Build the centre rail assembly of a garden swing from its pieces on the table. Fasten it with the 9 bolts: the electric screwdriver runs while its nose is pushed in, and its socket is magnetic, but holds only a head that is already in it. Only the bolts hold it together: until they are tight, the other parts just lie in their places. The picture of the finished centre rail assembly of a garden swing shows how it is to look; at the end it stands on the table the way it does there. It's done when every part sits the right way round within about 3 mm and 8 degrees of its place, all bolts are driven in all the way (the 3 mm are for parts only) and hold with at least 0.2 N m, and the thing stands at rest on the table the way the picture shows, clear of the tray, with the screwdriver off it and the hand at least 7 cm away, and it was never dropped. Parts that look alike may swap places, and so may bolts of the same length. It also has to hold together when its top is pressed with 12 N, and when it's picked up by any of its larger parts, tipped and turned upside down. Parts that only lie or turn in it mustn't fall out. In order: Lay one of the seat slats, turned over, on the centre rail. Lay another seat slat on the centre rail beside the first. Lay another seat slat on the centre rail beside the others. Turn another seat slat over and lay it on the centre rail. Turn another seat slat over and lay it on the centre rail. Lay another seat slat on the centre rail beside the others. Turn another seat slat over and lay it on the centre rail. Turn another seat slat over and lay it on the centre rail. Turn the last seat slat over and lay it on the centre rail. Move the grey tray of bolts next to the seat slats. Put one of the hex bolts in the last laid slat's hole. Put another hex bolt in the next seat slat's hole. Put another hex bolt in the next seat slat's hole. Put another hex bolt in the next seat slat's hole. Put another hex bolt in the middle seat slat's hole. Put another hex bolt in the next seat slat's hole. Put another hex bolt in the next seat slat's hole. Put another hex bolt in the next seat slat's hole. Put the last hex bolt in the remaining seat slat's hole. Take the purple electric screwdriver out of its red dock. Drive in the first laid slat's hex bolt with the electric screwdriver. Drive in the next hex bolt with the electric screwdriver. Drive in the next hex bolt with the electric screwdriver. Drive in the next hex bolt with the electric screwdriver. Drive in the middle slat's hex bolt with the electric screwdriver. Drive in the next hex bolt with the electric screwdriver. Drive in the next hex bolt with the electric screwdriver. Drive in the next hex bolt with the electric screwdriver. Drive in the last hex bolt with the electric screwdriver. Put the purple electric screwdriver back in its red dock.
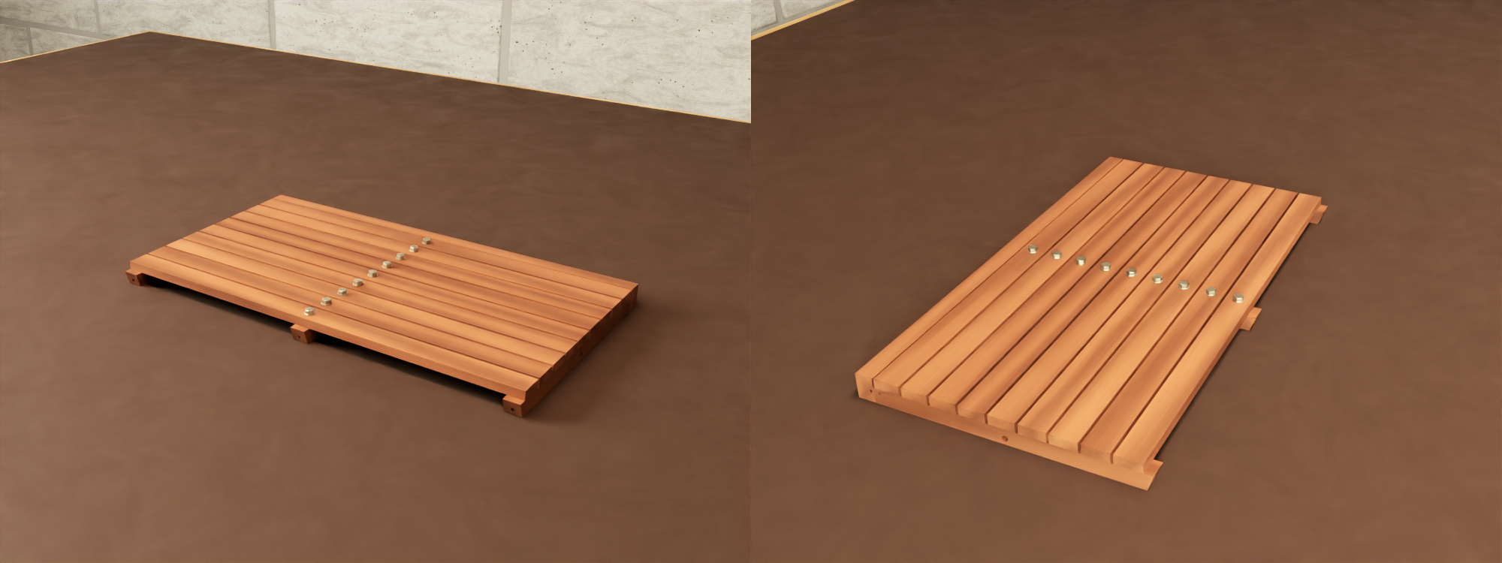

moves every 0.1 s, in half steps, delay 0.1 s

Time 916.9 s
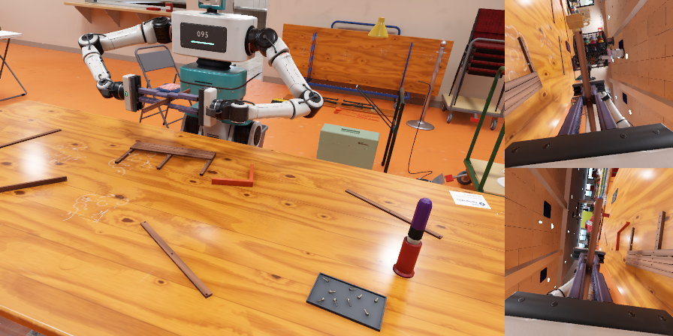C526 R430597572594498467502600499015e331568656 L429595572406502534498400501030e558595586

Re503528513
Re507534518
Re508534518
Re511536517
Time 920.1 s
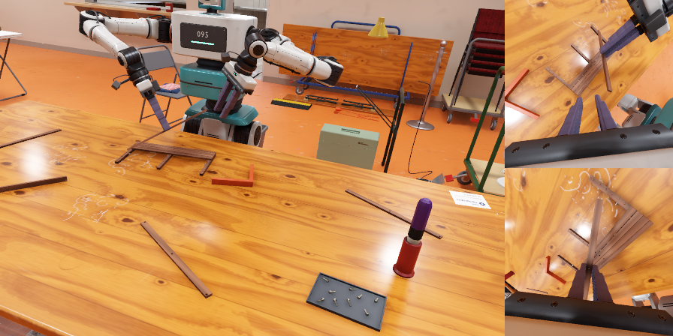C526 R431620557548586482480531593015e348543621 L477603560463592512442467574030e570563578

R503518484518522522500 L539502492484514470500
R505516485517524524500 L539500492486514469500
R505516485517524524500 L535500491488514471500e474484476
R503516484516524524500 L530500492489512473500e483474482
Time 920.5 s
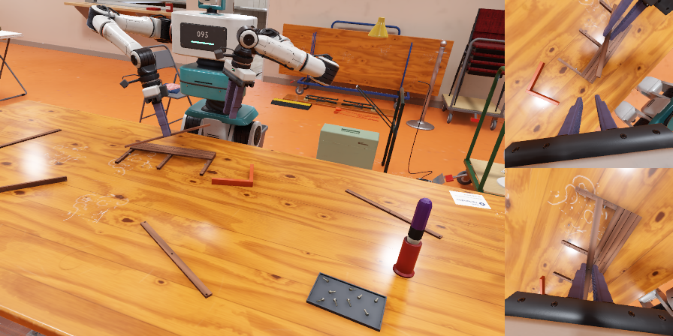C526 R432624554529595488493514599015e361537611 L485603558486599503445490583030e565561573

R503518484513524525500 L526498495492510480500
R503518484511522525500 L517498497495506487500e493482492
R502524488510520520500 L509502498497504493500
R502526490507516516500 L502500498
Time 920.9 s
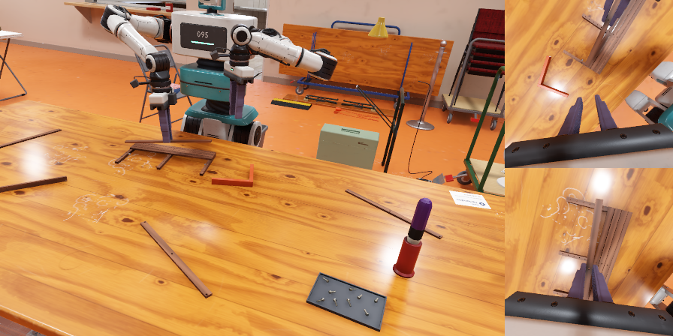C526 R433628551509599495509504600015e377535603 L491603557500600498450502587030e562557570

R501532494504510511500
R501536496501504506500
R500530498
R500520498
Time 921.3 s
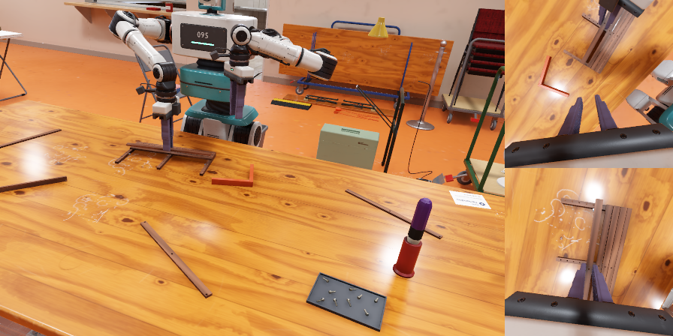C526 R433635549501600498515502599015e386539600 L491603557500600498451502587030e562557570

R502510500500500500500
hold
R500500500
hold
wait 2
